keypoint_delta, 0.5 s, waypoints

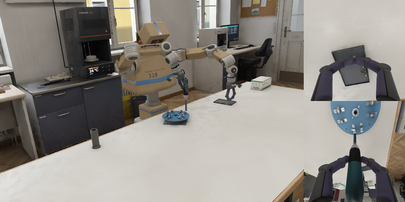R 191 441 1557, 36 92 14, -33 -1 94, 24, tips 0 -19 145, 0 21 146. L 558 611 1789, -2 100 -2, -77 -3 -63, 0, tips 0 7 130, 0 -7 130. Base. Camera 643, -2 31 95, 100 7 0

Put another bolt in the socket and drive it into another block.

R521454519494499514504499485t500527487i500459476 L473489504496491455477498467t500498499i500504498 B500500500
